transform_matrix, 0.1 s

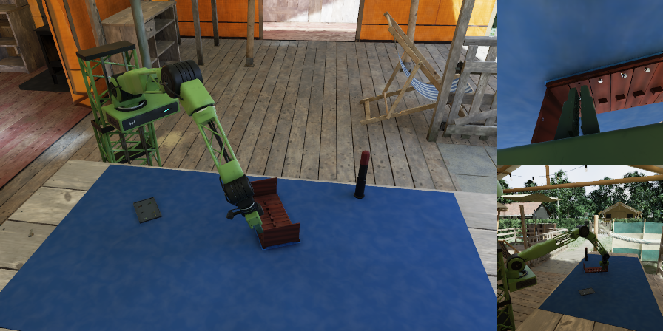R 1086 -21 33, 16 28 -95, -87 49 -1, 6. Base. Camera 1900 -779 1097, -63 54 -56, 67 74 -3
matrix: -0.463 -0.871 0.164 1.086 -0.825 0.491 0.280 -0.021 -0.325 -0.006 -0.946 0.033; gripper: 0.006
base: 0.000 0.000 0.000

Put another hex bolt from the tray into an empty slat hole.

matrix: -0.463 -0.871 0.164 1.085 -0.825 0.491 0.280 -0.023 -0.325 -0.006 -0.946 0.025; gripper: 0.000
